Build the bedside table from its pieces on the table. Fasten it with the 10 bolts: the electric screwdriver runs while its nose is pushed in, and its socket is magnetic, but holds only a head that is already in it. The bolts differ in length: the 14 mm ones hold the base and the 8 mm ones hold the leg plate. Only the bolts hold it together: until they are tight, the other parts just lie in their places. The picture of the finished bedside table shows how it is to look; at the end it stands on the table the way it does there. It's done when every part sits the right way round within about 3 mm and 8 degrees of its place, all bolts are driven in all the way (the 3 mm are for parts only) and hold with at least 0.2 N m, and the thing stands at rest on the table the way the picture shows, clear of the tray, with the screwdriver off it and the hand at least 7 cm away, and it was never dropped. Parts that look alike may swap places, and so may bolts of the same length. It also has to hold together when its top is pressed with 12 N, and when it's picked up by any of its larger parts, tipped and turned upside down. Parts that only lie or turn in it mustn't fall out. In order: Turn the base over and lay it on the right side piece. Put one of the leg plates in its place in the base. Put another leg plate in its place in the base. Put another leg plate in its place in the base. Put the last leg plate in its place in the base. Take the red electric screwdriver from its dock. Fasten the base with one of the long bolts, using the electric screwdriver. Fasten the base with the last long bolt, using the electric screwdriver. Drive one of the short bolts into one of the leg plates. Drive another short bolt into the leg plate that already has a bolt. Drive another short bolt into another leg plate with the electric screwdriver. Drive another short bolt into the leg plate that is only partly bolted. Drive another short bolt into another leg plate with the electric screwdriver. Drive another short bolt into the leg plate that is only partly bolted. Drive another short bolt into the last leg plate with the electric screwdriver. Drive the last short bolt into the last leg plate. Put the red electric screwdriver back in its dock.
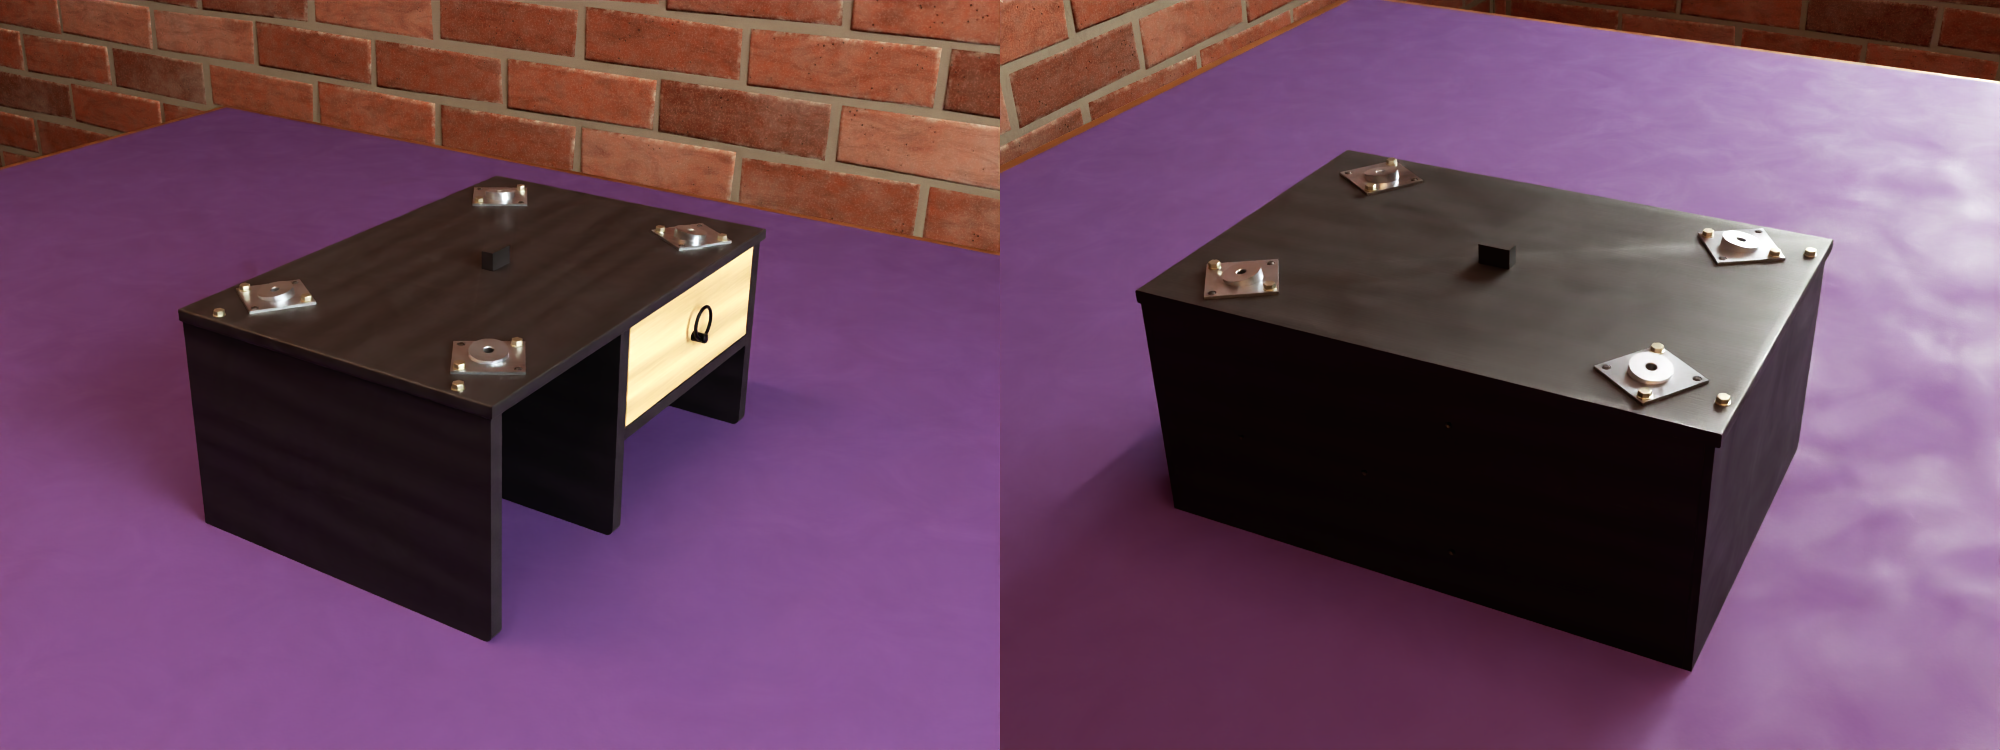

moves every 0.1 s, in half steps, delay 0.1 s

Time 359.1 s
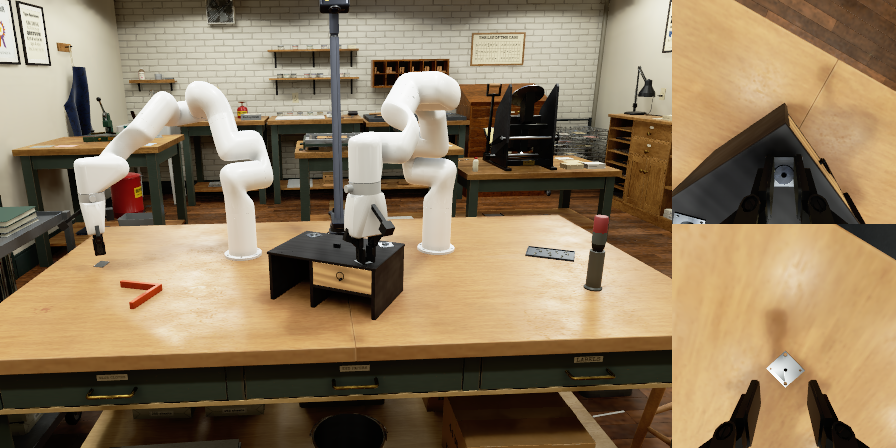C516 R309629648500600499452501588047e386515695 L519604555501600499413500450019e565513648

L502506500500492502500
L502506500500488500500
L502506500500482500500
L502506500500482500500
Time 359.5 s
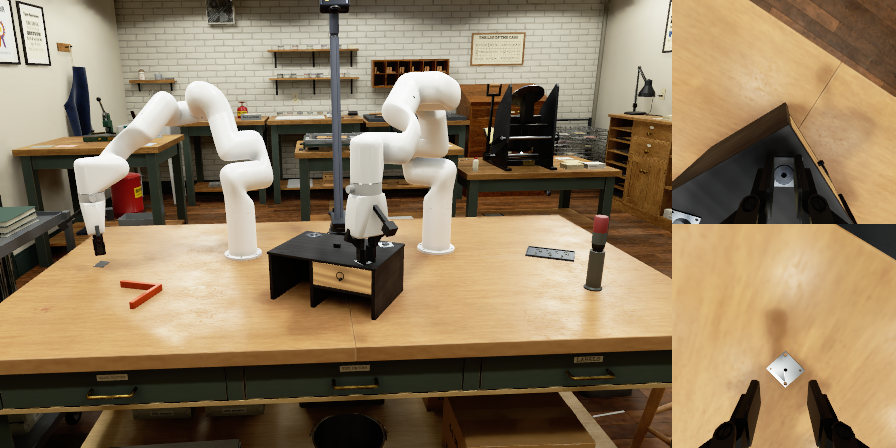C516 R309629648500600499452501588047e386515695 L520605555500600500417500444019e565513648

hold
L500506502
hold
hold
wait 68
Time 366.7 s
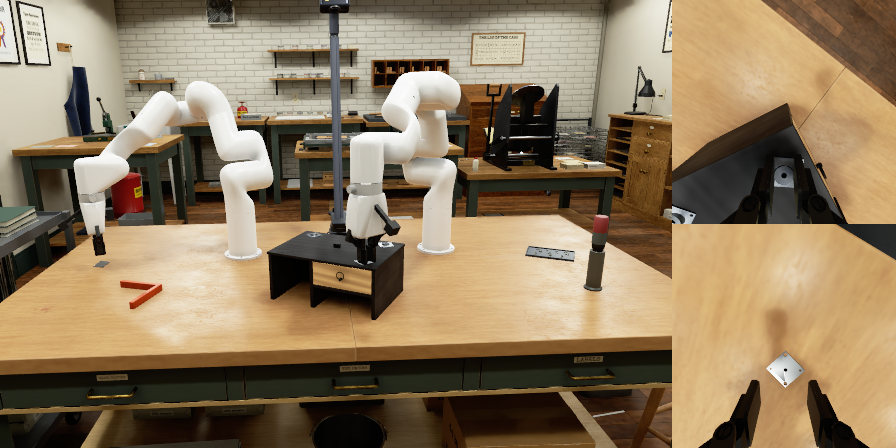C516 R309629648500600499452501588047e386515695 L520605555500600499421500439019e565513648

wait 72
R500500500500498500500
R500502500498492502500
R500504500494484504500
R502508504488470505500
R501510508481458509500
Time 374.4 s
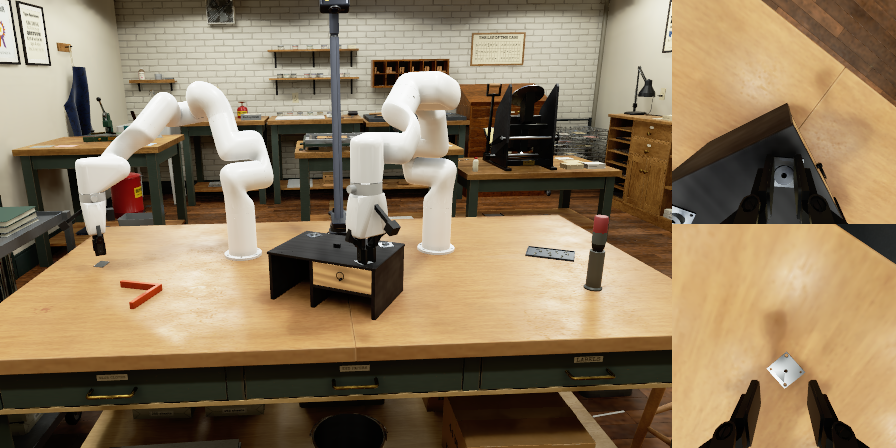C516 R309630648499600497447502584047e386515697 L520605555500600499421500439019e565513648

R501514510479450512500
R503514508479444514500
R501514508479444518500
R499514508481448519500
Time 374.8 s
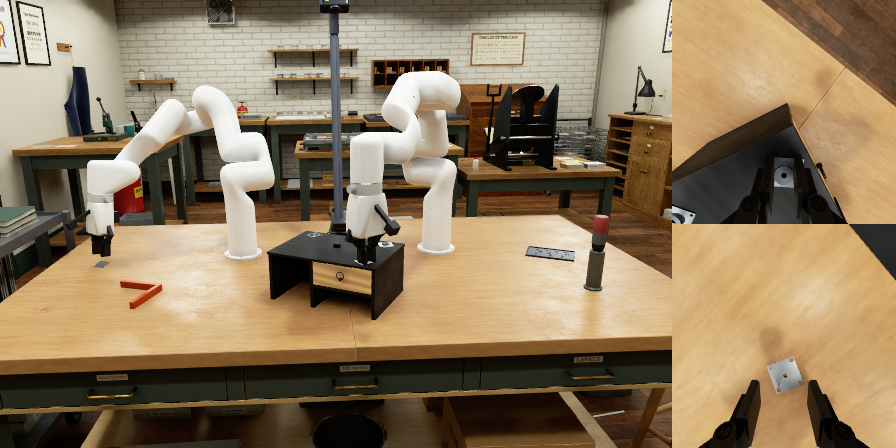C516 R309632649494598481419506558047e389521709 L520605555500600499421500439019e565513648

R502518506485458515500
R500518500489472511500
R500518498493486508500
R498516496
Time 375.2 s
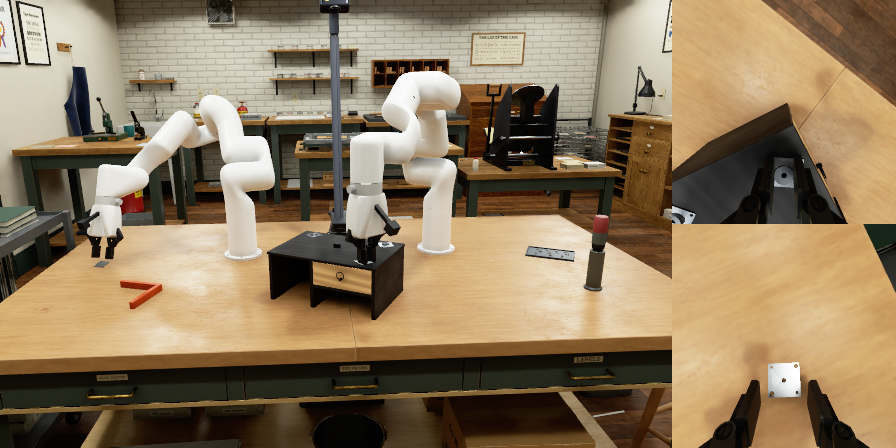C516 R309636650491594468404501529047e390529720 L520605555500600499421500439019e565513648

R498512494
R498508496500500500460
R498504500500500500460
R500500498500500500460
